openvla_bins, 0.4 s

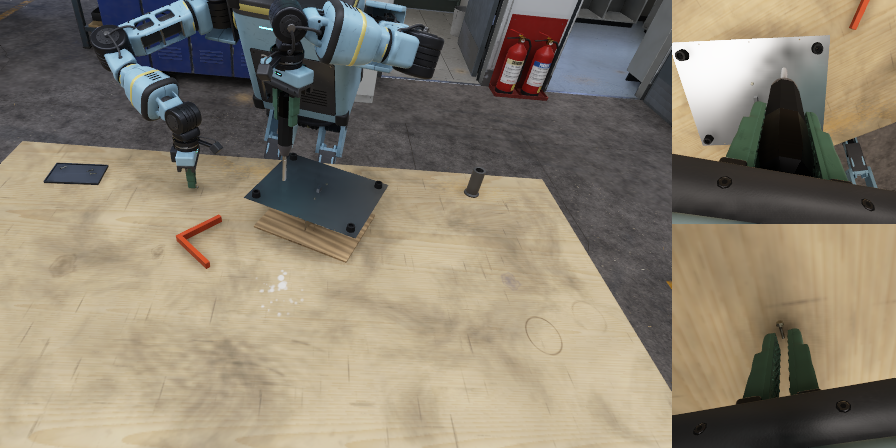R -421 -122 1326, -10 75 65, 10 66 -74, 9. L -113 -240 1016, -9 75 66, -77 -47 43, 33. Base. Camera 837, 10 -75 -65

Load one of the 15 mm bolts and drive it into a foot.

128 129 130 127 137 136 22 128 128 128 128 128 128 0 128 128 128
